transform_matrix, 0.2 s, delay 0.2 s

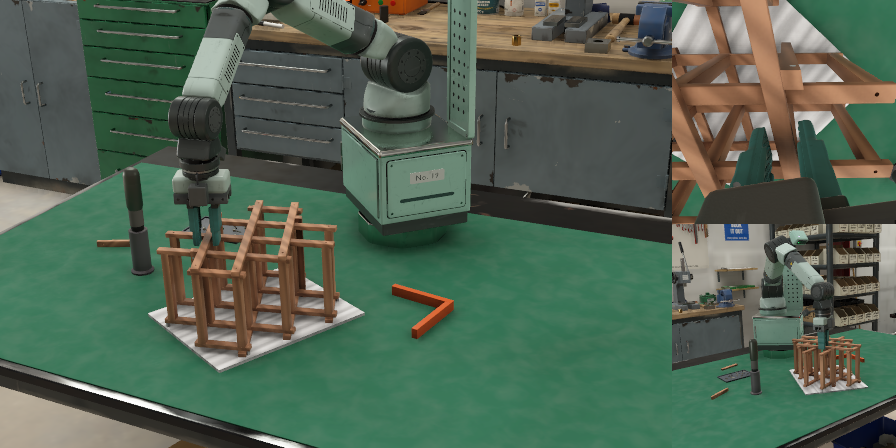R 481 263 175, 0 0 -100, 93 -36 0, 24. Camera 739 1894 896, -27 -88 -40, -95 31 -3
matrix: 0.361 0.933 0.001 0.481 0.933 -0.361 0.002 0.263 0.003 0.000 -1.000 0.175; gripper: 0.024

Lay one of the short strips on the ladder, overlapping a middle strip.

matrix: 0.361 0.932 0.001 0.481 0.932 -0.361 0.003 0.262 0.004 0.000 -1.000 0.180
